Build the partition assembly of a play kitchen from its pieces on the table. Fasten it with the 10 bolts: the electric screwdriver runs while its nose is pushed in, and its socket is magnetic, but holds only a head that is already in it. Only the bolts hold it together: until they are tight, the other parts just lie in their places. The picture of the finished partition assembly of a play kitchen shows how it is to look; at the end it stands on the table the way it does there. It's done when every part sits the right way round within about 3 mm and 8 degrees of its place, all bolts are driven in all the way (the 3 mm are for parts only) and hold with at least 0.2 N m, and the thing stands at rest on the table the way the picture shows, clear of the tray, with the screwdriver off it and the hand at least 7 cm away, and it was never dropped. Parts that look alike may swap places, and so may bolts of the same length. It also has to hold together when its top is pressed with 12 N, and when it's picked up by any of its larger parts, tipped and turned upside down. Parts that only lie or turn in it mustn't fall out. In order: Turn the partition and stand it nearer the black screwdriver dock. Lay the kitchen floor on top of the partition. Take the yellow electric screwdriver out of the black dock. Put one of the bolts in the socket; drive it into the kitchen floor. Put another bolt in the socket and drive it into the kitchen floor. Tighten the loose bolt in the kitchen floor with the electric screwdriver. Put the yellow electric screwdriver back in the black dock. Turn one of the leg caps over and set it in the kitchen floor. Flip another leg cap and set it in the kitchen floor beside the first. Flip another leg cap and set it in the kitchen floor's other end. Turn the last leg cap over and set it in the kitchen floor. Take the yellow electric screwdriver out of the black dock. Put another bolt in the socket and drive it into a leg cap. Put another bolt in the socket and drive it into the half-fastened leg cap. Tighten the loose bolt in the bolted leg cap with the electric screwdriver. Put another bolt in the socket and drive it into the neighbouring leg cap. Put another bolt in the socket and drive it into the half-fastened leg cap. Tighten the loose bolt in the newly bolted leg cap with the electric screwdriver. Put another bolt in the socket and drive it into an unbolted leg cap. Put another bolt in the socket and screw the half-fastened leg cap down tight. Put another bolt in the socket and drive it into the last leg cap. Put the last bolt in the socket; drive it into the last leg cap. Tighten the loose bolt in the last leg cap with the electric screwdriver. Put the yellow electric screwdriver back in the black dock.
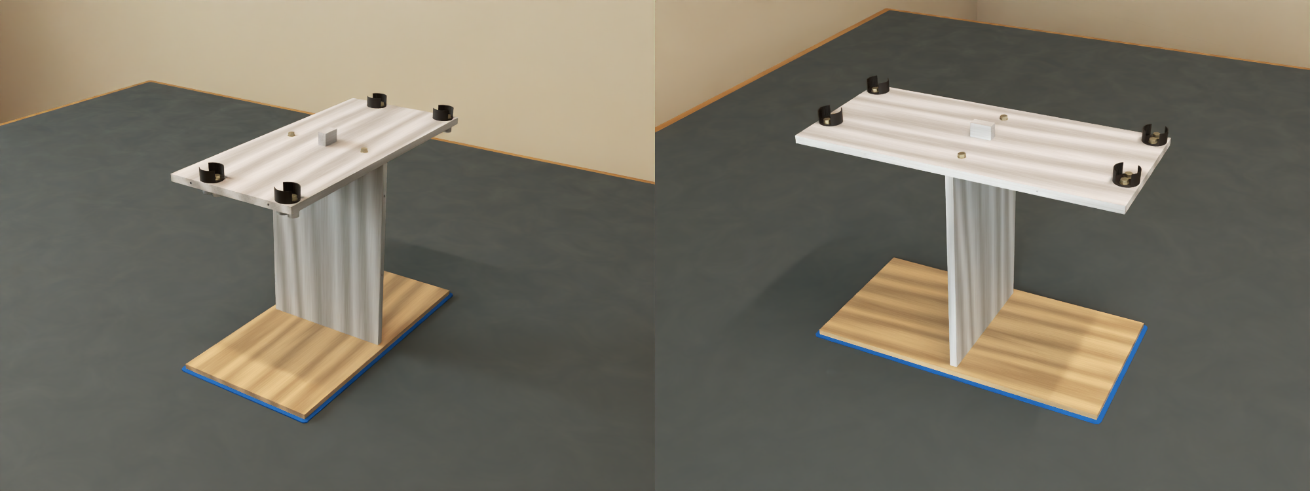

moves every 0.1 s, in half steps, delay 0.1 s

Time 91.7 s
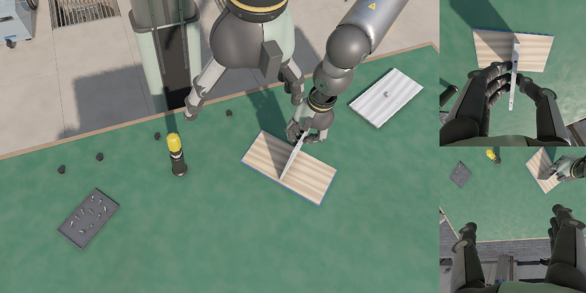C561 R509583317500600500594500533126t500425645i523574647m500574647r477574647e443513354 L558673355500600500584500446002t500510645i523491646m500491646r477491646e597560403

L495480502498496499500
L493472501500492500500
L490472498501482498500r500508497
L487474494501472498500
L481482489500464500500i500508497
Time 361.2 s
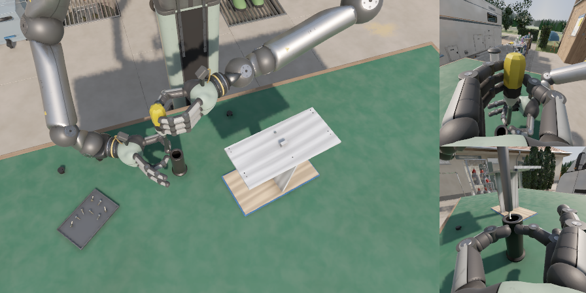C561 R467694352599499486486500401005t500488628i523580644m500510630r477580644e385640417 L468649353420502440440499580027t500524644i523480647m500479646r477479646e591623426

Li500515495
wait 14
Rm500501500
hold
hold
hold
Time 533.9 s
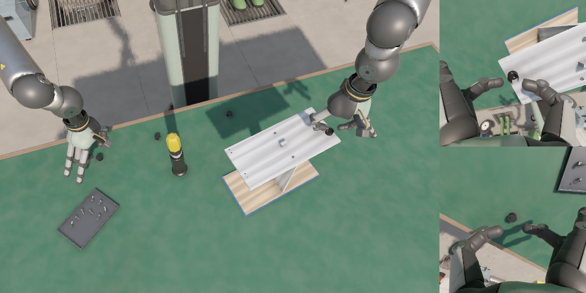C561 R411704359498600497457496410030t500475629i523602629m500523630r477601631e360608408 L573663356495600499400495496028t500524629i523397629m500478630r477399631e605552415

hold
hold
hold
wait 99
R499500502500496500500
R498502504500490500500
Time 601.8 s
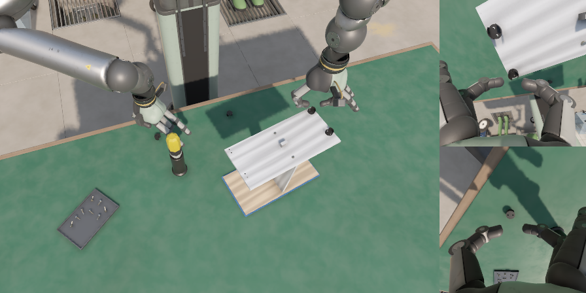C561 R453703379503600499593496464030t500475629i523602629m500523630r477603629e380613383 L564662372501600498400501494027t500523629i523398629m500478631r477397629e611557420

R501508503500450500500
R498512504500440500500
R498516504500436500500
R500520504500434500500
R500518504500436500500
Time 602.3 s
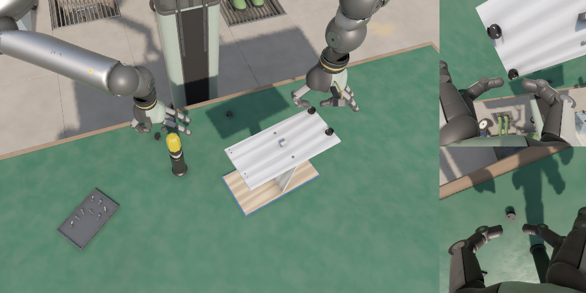C561 R453707379503600501598497521030t500475629i523602629m500523630r477603629e381613382 L564662372501600498400501494027t500523629i523398629m500478631r477397629e611557420

R498516504500442500500
R499514502501452498500
R499508502500464500500
R499504502498478499500
R499502502498490499500
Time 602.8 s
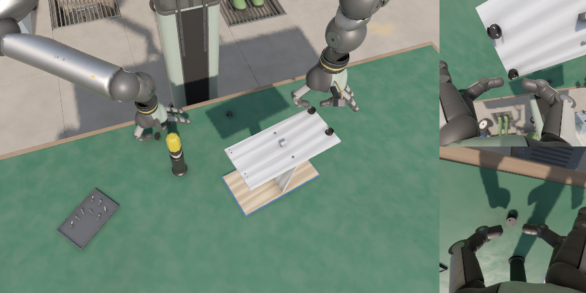C561 R453710379503600502582496557030t500475629i523602629m500523630r477603629e382613382 L564662372501600498400501494027t500523629i523398629m500478631r477397629e611557420

R498500504500496500500
hold
hold
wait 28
R499500502
R499506502500502500500
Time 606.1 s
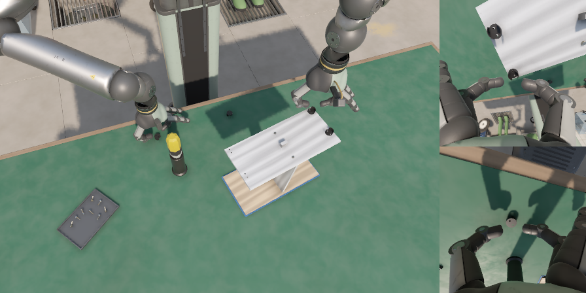C561 R453710379503600502580496560030t500475629i523602629m500523630r477603629e381613382 L564662372501600498400501494027t500523629i523398629m500478631r477397629e611557420

R500512500500504500500
R500518500500504500500
R502522501500504500500
R501518503
R501510503
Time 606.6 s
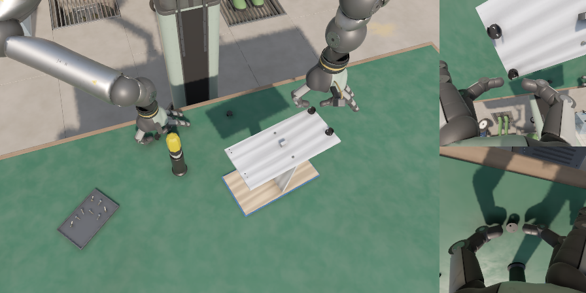C561 R453715379503600502582496557030t500475629i523602629m500523630r477603629e382615383 L564662372501600498400501494027t500523629i523398629m500478631r477397629e611557420

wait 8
R499500502
hold
R499502502
Rt500503500m500497500
Rt500504501m500495500
R501500503
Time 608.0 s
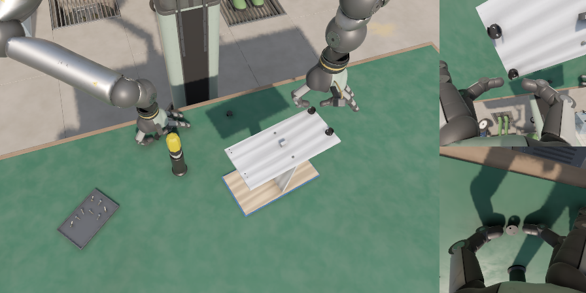C561 R453716379503600502582496557029t500476628i523602629m500522631r477603629e382615383 L564662372501600498400501494027t500523629i523398629m500478631r477397629e611557420

Rm500495500
Rt500503500m500495500
Rt500503500
Rt500504500
Rt500504500
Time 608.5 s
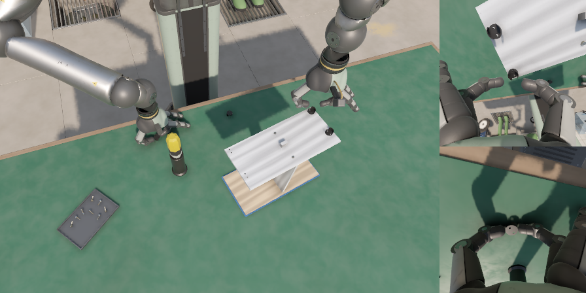C561 R453716379503600502582496557018t500479629i523602629m500515631r477603629e382615383 L564662372501600498400501494027t500523629i523398629m500478631r477397629e611557420

Rt500500499i500499501m500498499r500499501
R503500503t500502498i500495504m500494497r500496503
Rt500501499i500494505r500494505
Rt500503499i500494505r500494505
R499498502i500494505r500494505
Ri500494505r500494505
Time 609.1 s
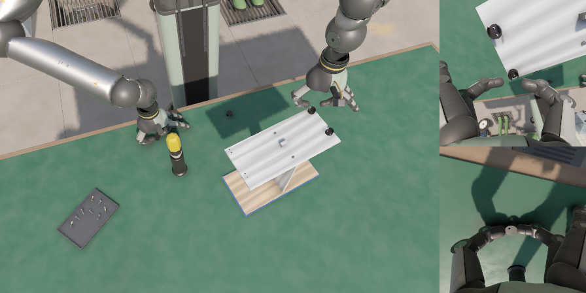C561 R453716379503600502582496557016t500480628i523597634m500513630r477598633e382616383 L564662372501600498400501494027t500523629i523398629m500478631r477397629e611557420

Ri500493505r500493505
Ri500495504e499516517
Ri500497502r500493504
R497496501i500497502r500493504
R497486501r500493504
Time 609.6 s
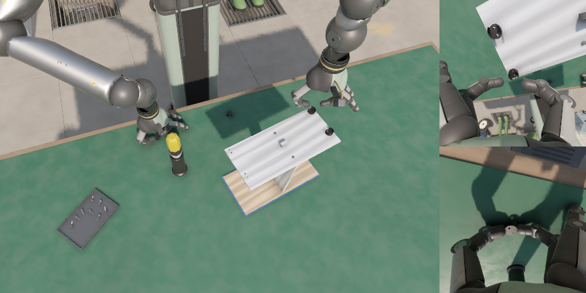C561 R453716380504600503582495557016t500480628i523593637m500513630r477592637e382617386 L564662372501600498400501494027t500523629i523398629m500478631r477397629e611557420

R498476499i500497502r500494504
R500470500i500497502r500495503
R501474503i500497502m500495499r500496503
R501486503
Rr500498501
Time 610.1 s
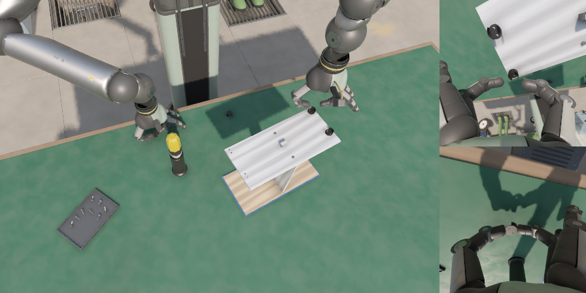C561 R453710379503600502582496557016t500480628i523589640m500513630r477584642e381615385 L564662372501600498400501494027t500523629i523398629m500478631r477397629e611557420

Rm500495498r500499500
hold
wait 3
Rm500495497
hold
hold
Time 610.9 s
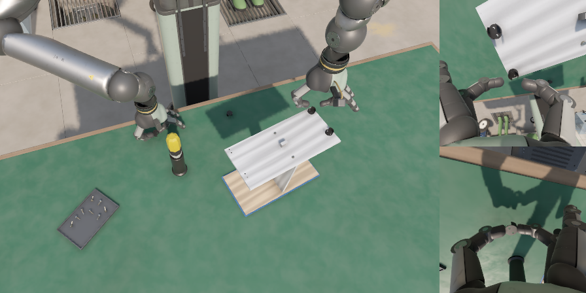C561 R453710379503600502582496557015t500480629i523588640m500513631r477582643e381615384 L564662372501600498400501494027t500523629i523398629m500478631r477397629e611557420

hold
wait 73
R503496503501504498500 L499496502t500503500m500497500
R505492504503508497500 L499492502500498500500t500504500m500496500
R508486506507514494500 L496488505504492500500t500504500
R515480506513522490500 L489484506512484499500
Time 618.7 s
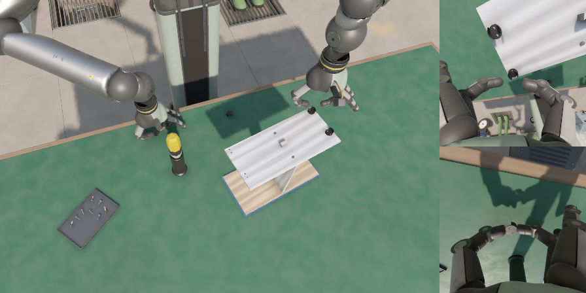C561 R453709380504600504584494554015t500480629i523588640m500513630r477582643e381615385 L564661372501600498400501493031t500525629i523398629m500476631r477397629e611556420

R521474507518532488500 L481482505517472496500
R523468508522538485500 L475482507526462496500e449476452
R526464509524540484500 L470484509533454495500e434468445
R526464509526540485500 L466486509534448493500e432476446
R526464511526540485500 L467488512535444494500e434488451
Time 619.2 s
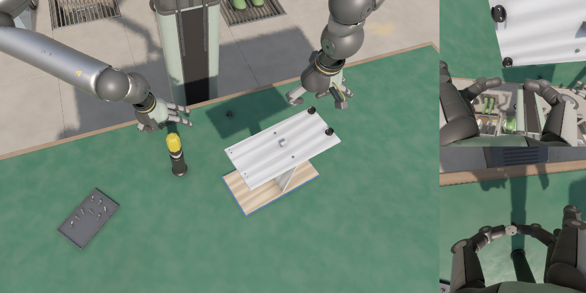C561 R460701382521596519595475520015t500480629i523588640m500513630r477582643e377612385 L558657374501598521409510460035t500527629i523398629m500475631r477397629e597551408

R528460510528540486500 L469486511537444494500e434490456
R527460512530540487500 L470490513538446493500e441504461
R527460508530540487500 L468488512538446493500e447514466
R527460508530538487500 L467490512537446494500e454516471
R525458507530536487500 L468490512537446494500e458516477
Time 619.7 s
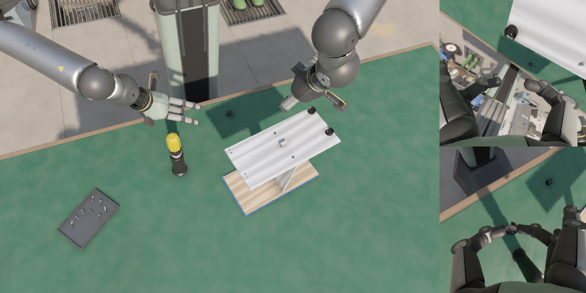C561 R467691384540586530591465480015t500480629i523588640m500513630r477582643e373609388 L549654377490587549438533429035t500527629i523398629m500475631r477397629e585551400

R527458508532536488500 L470490513538446493500e463518480
R527458508534536487500 L470490513538446493500
R526456505534536487500 L471490511540448493500e480526487
R524458504534534487500 L473492512542448494500
R523456501534534487500 L474490510543450492500e498532495
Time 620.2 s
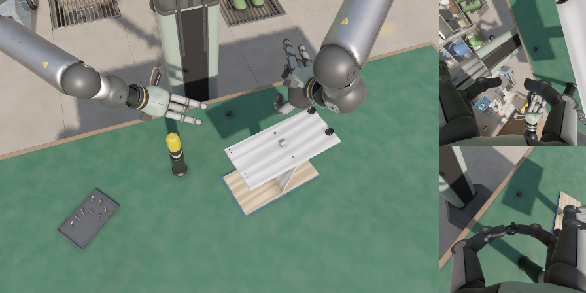C561 R475679385563568537571469436015t500480629i523588640m500513630r477582643e367606392 L539651380462564567484567427035t500527629i523398629m500475631r477397629e577558395

R526456500536532487500 L474492508544450493500
R524456500539532486500 L474494508546452494500e515540505
R520456498537532486500 L475494507548454495500
R519456495537530486500 L478494506548454495500e538552519
R520458494540530485500 L476496505548454495500e554562530
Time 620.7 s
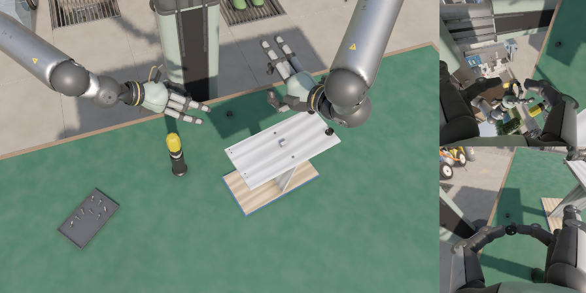C561 R482666384582546535544489411015t500480629i523588640m500513630r477582643e363604398 L531648381435538566517592464035t500527629i523398629m500475631r477397629e584570398

R517458490538528484500 L479498504549456497500e560568542
R516460489538528484500 L479498504551458498500e566578555
R513460486538528482500 L479498504551458498500e568588569
R511462485539526480500 L480498502551458498500
R511464485538524482500 L480496502552456496500e554604600
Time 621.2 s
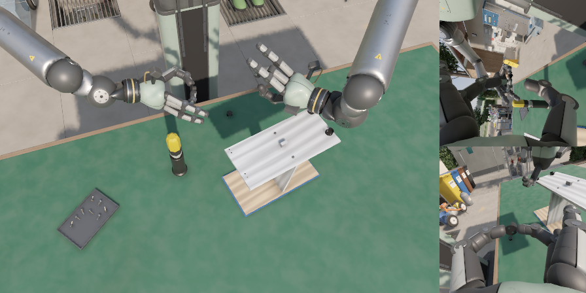C561 R486656381594524525522516404015t500480629i523588640m500513630r477582643e361604403 L525648381414515549525596514035t500527629i523398629m500475631r477397629e598587410

R513468486537524481500 L480498502552456496500
R516472489531522483500 L482496501551458498500
R522478494523516486500 L482498501553458499500
R529486498515510491500 L479496497549458497500
R535492500509506495500 L475496498546460498500
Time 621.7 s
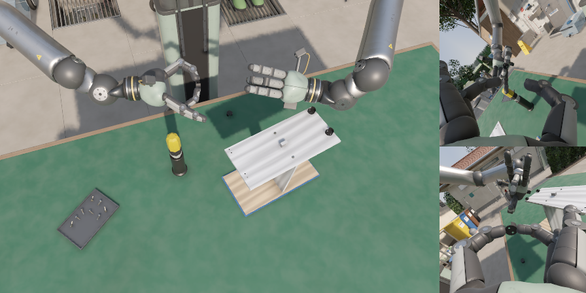C561 R491647377600502509508545411015t500480629i523588640m500513630r477582643e362611411 L518647380401501512509571569035t500527629i523398629m500475631r477397629e608618445

R536496503 L470496498538466499500
R531498503 L462498497529476499500
R523500501 L457498494517484501500
R513500501 L456498496506492501500
R505500502 L463498499
